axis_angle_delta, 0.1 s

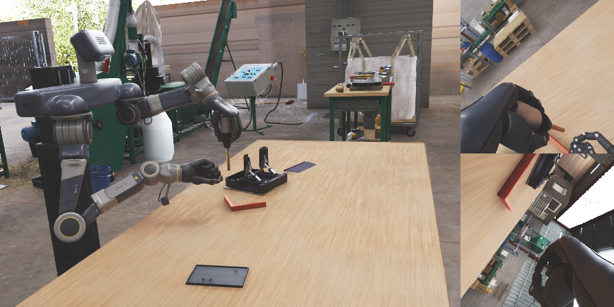R 526 -83 150, 95 -28 -11, 28 96 0, 0, tips 18 40 106, 19 53 107, 7 44 68, -10 41 61, -21 40 54. L 548 -48 289, -2 1 -100, -100 10 2, 27, tips 14 -24 124, 24 -66 125, 6 -66 125, -10 -43 56, -22 -42 51. Base. Camera 913 -1442 580, -24 94 -23, 97 23 -6

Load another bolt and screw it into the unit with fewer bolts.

right position: 1.0 0.4 0.7; rotation: 0.22 -0.37 0.91 1.0; thumb: 0.0 0.1 -0.1; index: 0.1 -0.1 -0.1; middle: 0.0 0.0 -0.1; ring: 0.0 0.0 0.0; little: 0.0 0.0 0.0
left position: 0.2 -2.2 0.7; rotation: -0.11 -0.06 -0.99 3.7; gripper: 1.2; thumb: 0.1 -2.0 -0.5; index: -0.1 1.0 -0.3; middle: -0.1 0.9 -0.3; ring: 0.0 0.0 0.0; little: 0.1 0.1 0.1
base: 0.0 0.0 0.0
